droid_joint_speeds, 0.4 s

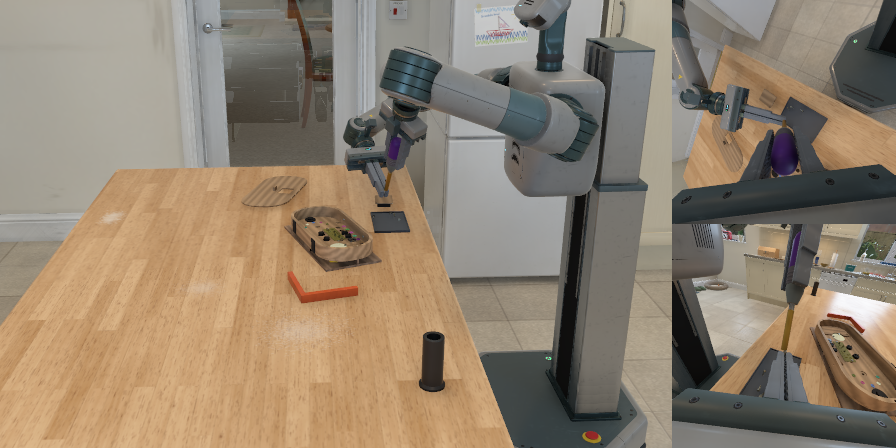R joints 65 63 -82 115 -41 53 -82, 446 -141 844, -23 88 -42, 97 25 0, 2. L joints 114 24 -102 132 -91 47 -32, 424 -70 957, 9 -50 -86, -57 68 -45, 34. Torso joints 588. Base. Camera 646 1947 1562, -3 -93 -36, -100 4 -1

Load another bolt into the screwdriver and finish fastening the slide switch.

[-0.01, 0.00, 0.00, 0.00, 0.00, -0.01, 0.00, 0.98, 0.04, 0.02, -0.01, 0.01, 0.04, -0.01, -0.03, 0.81, 0.004, 0.000, 0.000, 0.000]
